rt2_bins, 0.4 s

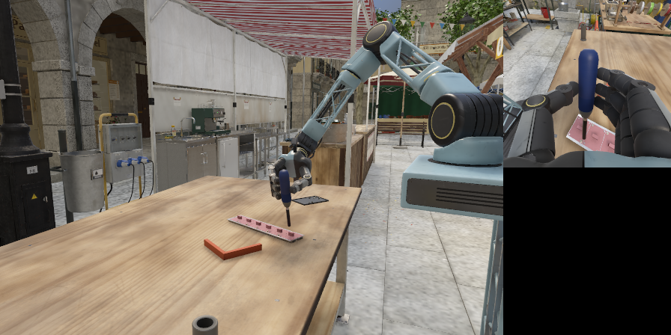R 528 67 940, -17 90 -40, 98 19 0, 25, tips 0 -25 175, 30 23 178, 0 23 177, -30 23 178. Base. Camera 82 1012 1177, 51 -84 -16, -86 -52 0

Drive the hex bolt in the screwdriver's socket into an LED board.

0 130 130 131 128 128 128 238 128 128 128 128 128 128 128 128 128 128 128 128 128 128 128
